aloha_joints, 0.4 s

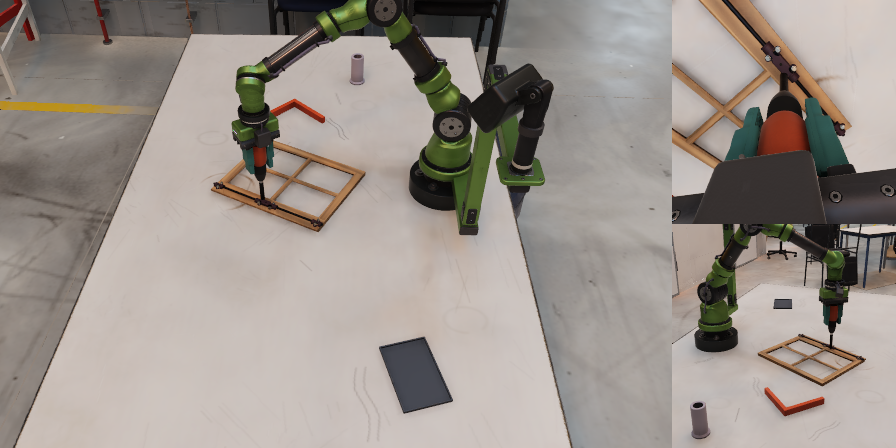R joints 9 30 25 93 -34 71 -123, 446 73 126, 1 0 -100, 84 55 1, 37. Camera 219 1229 1043, 3 -72 -69, -100 -4 -1
[0.158, 0.519, 0.433, 1.618, -0.589, 1.239, -2.144, 0.40]

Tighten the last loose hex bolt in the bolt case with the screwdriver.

[0.150, 0.485, 0.431, 1.665, -0.590, 1.184, -2.101, 0.00]
